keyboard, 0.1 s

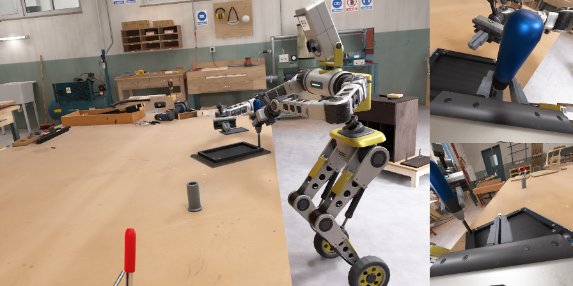R 28 411 1770, 13 12 -98, -99 0 -13, 2. L 169 380 1707, -38 52 77, 90 0 44, 34. Base. Camera 521, -2 26 97, 100 8 0

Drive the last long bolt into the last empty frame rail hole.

R> z2 L> x10
